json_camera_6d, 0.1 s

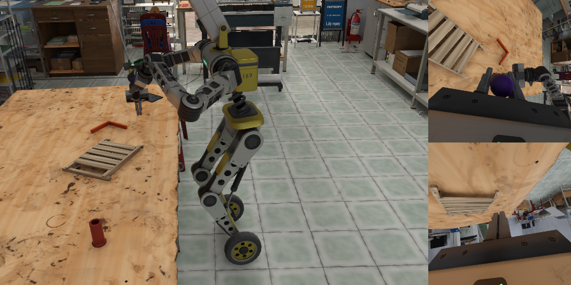R -366 -147 1935, 17 90 -39, 98 -12 17, 2. L -361 -243 1752, -55 42 72, 7 -84 54, 32. Base. Camera 1664, -2 -88 -47
{"right": {"position": [-0.366, -0.147, 1.935], "rotation": [-0.105, 0.414, 0.904, 0.979, -0.116, 0.167], "gripper": 0.002}, "left": {"position": [-0.361, -0.243, 1.752], "rotation": [-0.834, -0.348, -0.429, 0.072, -0.838, 0.540], "gripper": 0.032}, "base": [0.000, 0.000, 0.000]}

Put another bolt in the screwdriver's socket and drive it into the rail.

{"right": {"position": [-0.365, -0.142, 1.928], "rotation": [-0.107, 0.415, 0.903, 0.979, -0.115, 0.169], "gripper": 0.003}, "left": {"position": [-0.360, -0.243, 1.752], "rotation": [-0.834, -0.347, -0.429, 0.073, -0.840, 0.538], "gripper": 0.000}, "base": [0.000, 0.000, 0.000]}
